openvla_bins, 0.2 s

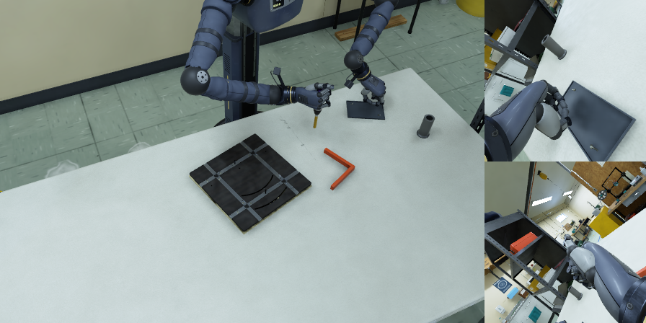R 318 -262 1653, 91 -39 16, 38 58 -72, 0, tips 54 100 78, 22 34 62, 5 30 59, -12 27 53, -27 39 71. L 525 -232 1953, 7 55 83, -90 -33 30, 0, tips 18 -40 106, 19 -53 108, 7 -44 68, -10 -42 60, -21 -40 54. Base. Camera 1369, 0 -64 -77

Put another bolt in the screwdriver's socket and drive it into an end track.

128 128 128 128 128 128 0 128 128 128 128 128 128 128 128 128 128 128 128 128 128 128 126 126 126 138 148 147 0 128 128 128 128 128 128 128 128 128 128 128 128 128 128 128 128 128 128
